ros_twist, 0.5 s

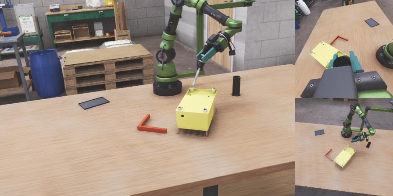R 290 95 256, 13 -82 -56, -99 -15 -1, 37. Camera 1510 -410 604, -91 17 -38, 21 97 -7

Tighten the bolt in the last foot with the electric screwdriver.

twist: {linear: {x: 0.072, y: 0.025, z: 0.039}, angular: {x: 0.45, y: 0.12, z: 0.20}}
gripper: {position: 0.000}
